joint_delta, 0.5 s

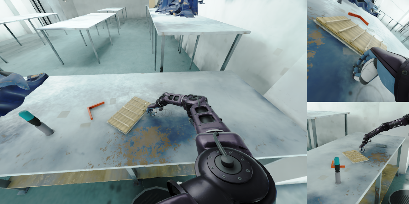R joints 60 48 -91 46 -42 41 121, 548 -314 0, -12 20 -97, 86 51 0, 2, tips 15 29 90, 15 51 92, 5 37 62, -8 34 56, -18 33 50. Torso joints 671. Base. Head -34 44. Camera 119 -49 635, 59 -40 -70, -56 -83 0

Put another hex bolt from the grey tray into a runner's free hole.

R494494503490503498495499t500500500i499499500m500500500r500500500l500500500 B500500500
